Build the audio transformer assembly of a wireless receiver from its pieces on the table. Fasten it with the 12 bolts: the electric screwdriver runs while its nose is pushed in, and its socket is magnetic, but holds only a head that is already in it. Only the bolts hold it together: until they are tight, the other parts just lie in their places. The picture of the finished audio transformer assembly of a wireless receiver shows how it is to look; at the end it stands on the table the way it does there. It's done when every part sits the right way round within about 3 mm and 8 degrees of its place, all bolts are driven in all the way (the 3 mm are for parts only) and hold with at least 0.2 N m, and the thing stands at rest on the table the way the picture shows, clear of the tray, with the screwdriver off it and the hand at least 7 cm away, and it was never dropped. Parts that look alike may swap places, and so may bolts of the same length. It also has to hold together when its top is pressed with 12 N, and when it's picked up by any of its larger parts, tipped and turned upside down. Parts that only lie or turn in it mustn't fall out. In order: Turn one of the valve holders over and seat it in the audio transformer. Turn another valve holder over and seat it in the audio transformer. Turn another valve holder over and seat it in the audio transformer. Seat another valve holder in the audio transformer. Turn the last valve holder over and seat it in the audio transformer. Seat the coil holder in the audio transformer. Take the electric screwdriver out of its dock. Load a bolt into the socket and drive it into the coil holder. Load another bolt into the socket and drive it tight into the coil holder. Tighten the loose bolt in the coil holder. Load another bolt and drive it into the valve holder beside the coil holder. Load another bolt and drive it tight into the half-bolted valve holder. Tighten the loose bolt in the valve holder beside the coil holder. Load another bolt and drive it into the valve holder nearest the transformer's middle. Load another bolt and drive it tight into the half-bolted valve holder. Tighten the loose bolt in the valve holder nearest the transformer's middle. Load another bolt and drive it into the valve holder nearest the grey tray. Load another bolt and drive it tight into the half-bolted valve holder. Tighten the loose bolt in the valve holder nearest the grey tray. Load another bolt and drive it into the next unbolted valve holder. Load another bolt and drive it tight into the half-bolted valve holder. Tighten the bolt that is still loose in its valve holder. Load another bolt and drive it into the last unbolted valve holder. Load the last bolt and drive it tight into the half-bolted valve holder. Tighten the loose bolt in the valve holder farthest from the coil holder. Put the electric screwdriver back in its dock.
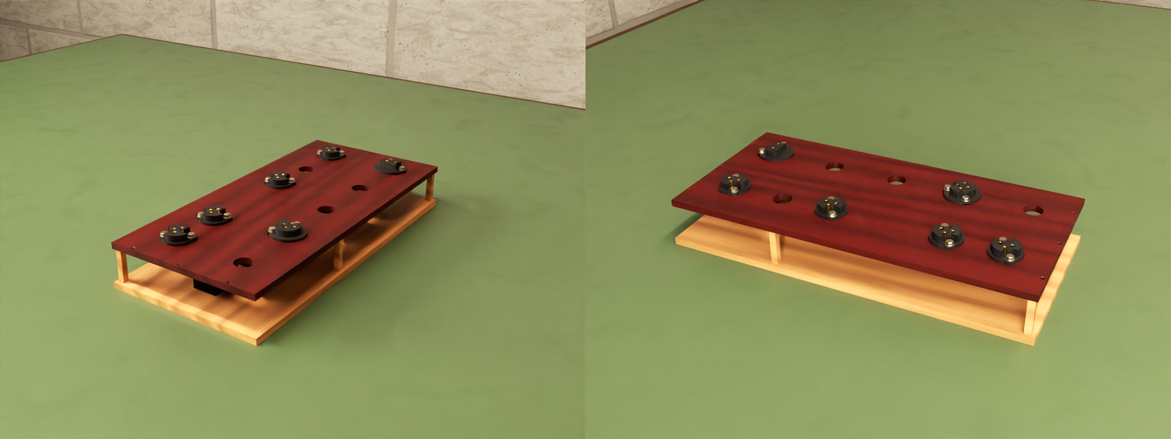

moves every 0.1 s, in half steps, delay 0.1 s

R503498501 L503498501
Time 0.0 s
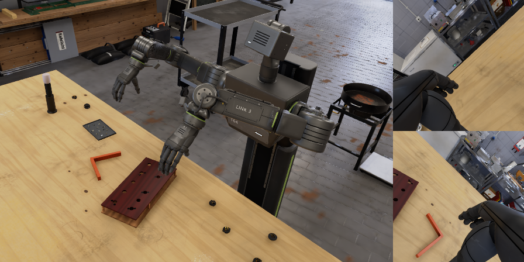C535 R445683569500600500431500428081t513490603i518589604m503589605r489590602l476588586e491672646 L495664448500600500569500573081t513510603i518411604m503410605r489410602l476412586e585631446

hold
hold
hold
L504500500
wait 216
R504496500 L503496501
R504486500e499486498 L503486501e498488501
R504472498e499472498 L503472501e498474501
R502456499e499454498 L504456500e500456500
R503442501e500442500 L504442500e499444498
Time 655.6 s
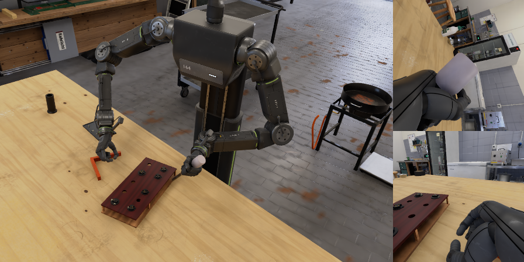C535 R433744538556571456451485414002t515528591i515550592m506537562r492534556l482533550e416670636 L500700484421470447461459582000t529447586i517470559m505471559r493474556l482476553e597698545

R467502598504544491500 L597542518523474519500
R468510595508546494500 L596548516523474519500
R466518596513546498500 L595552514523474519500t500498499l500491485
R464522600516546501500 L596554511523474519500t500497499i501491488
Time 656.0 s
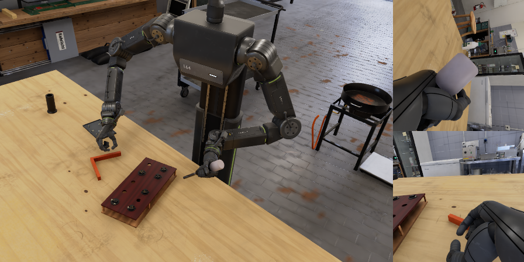C535 R427744556548567443428492431002t515528591i515550592m506537562r492534556l482533550e428672655 L519706486435469431455442568000t529447586i516470559m505471559r492475555l482476553e605695553

R463526602520544503500 L596554511523474519500
R465526603521544505500 L597554513523474519500t499497499i502491488
R468524604526542507500 L599554514523474519500
R473518604529540508500 L599554514525474519500
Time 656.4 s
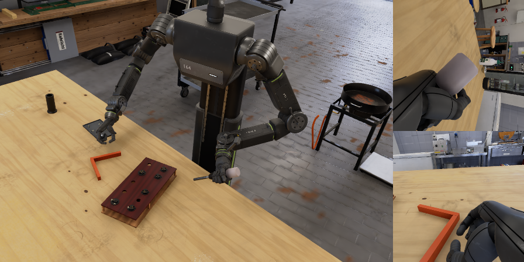C535 R420747572532572439413497451002t515528591i515550592m506537562r492534556l482533550e453679667 L536715488448472419454429553000t530446586i516470559m505471559r492475555l482475553e612692558

R475516600534538509500 L599554512525474519500t499498499
R475514596536534509500 L599556510523474519500
R475514592536534509500 L597556509523476519500t499499499
R476512584535532507500 L590552510523476518500
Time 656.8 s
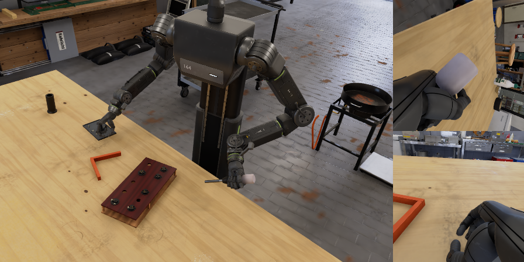C535 R415750588516583447404500470002t515528591i515550592m506537562r492534556l482533550e477684667 L553725490463479409457418537000t530447586i517470559m505471559r492475555l482475553e618686563

R481510568530526505500 L572540508518480513500
R485506550522518504500 L551528507514484511500
R491504531515512503500 L529514503l500491485
hold
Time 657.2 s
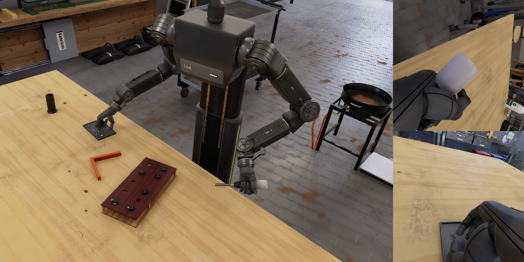C535 R411752601506592460401500485002t515528591i515550592m506537562r492534556l482533550e489687663 L566733491476486404461411523000t530447586i517470559m505471559r492475555l482475553e623682565

hold
L500500500
R500500500500500500500 L498500501503500501500
hold
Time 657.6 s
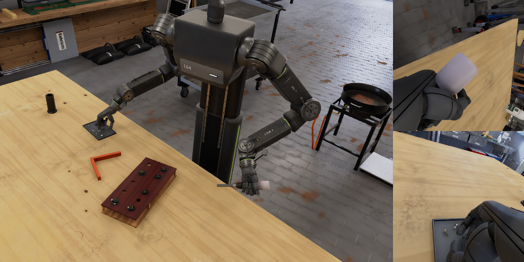C535 R410752603504593463401500488002t515528591i515550592m506537562r492534556l482533550e491688661 L568734491478487403462410521000t530447586i517470559m505471559r492475555l482475553e623682565

hold
hold
L500498500
hold
hold
Li501490489
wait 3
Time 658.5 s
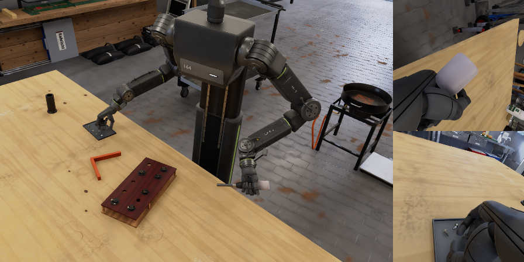C535 R410752603504593463401500488002t515528591i515550592m506537562r492534556l482533550e491688661 L568734491478488403462410520000t530447586i516470559m505471559r492475555l482475553e624681565

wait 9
Li501491488
hold
hold
R499502498
R495504489499496498500
R488508481499492498500e469502505
R485512474499490498500e453500509 Lr499490488
R482518473500490500500
R485518480500492500500
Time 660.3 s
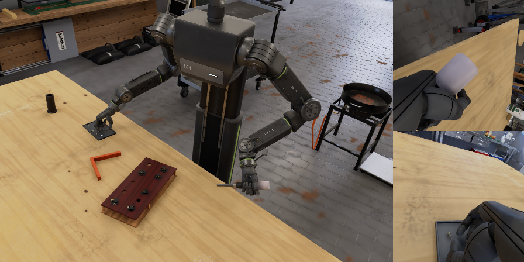C535 R409753600506593463401500485002t515528591i515550592m506537562r492534556l482533550e487689662 L568734491478488403462410520000t530447586i516470559m505471559r492475555l482475553e624681565

R492518488
R495516496
R499514498t500503500i501497500
R499512498t500505500i501495500
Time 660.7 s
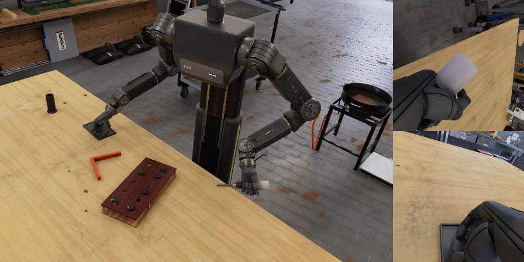C535 R407756598507593463402500481002t515528591i515550592m506537562r492534556l482533550e482689661 L568734491478488403462410520000t530447586i516470559m505471559r493475555l482475553e623681565

hold
R498506501t500504500i500495500
Rt500500499i500498499
Rm500500499r500500498l501500498
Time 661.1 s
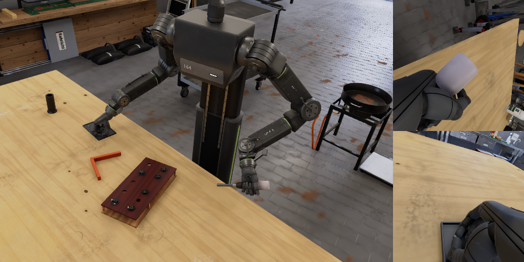C535 R407758598507593463402500481000t515532591i516547592m506537562r492534556l482533550e482690661 L568734491478488403462410520000t530447586i516470559m505471559r493475555l482475553e623681565

R500506500t499500499m500500498
Rm500500497r500500497
Rl500501499
Rl500501499
Ll499492486
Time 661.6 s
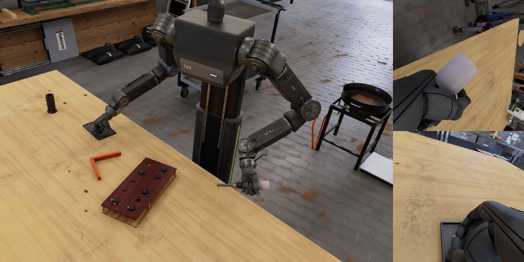C535 R407758598507593463402500481000t515531590i516546591m506537559r492534552l482534548e482690661 L568734491478488403462410520000t530447586i516470559m505471559r493475555l482475553e623681565

hold
R500502500
R502496499
R502490499
R502480499t499502500
R501474502
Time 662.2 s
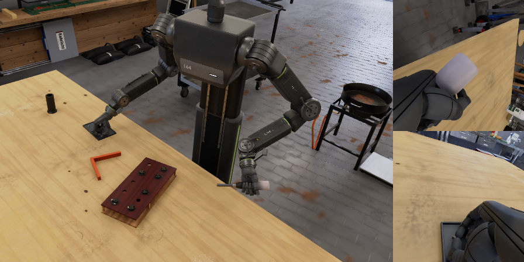C535 R407757598507593463402500481000t515531590i516546591m506537559r492534552l482534547e482690661 L568734491478488403462410520000t530447586i516470559m505471559r493475555l482475553e623681565

R501472502t500502499
R501476502i500499499 Ll500491485
Ri500499500
R500502500i500499500
